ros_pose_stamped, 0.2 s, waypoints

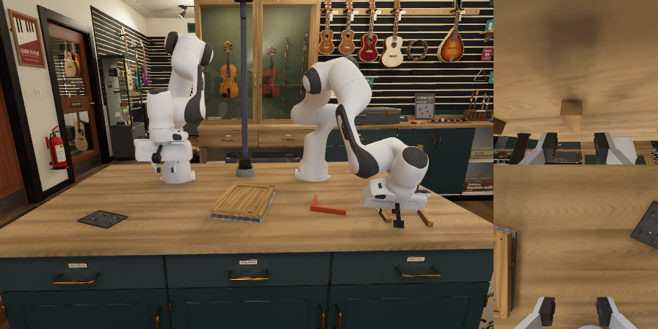R 480 -300 178, 0 0 -100, -1 -100 0, 44. L 568 497 41, -55 10 -83, -18 -98 0, 38. Camera 1476 -19 463, -97 2 -26, 2 100 -1
right_pose: {position: {x: 0.4801, y: -0.2997, z: 0.1783}, orientation: {x: -1.000, y: 0.003, z: 0.002, w: 0.002}}
right_gripper: {position: 0.0436}
left_pose: {position: {x: 0.5679, y: 0.4975, z: 0.0411}, orientation: {x: -0.953, y: 0.087, z: 0.288, w: 0.024}}
left_gripper: {position: 0.0384}

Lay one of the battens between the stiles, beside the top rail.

right_pose: {position: {x: 0.4804, y: -0.2990, z: 0.1783}, orientation: {x: -1.000, y: 0.003, z: -0.001, w: 0.008}}
left_pose: {position: {x: 0.5703, y: 0.5007, z: 0.0216}, orientation: {x: -0.951, y: 0.087, z: 0.296, w: 0.026}}
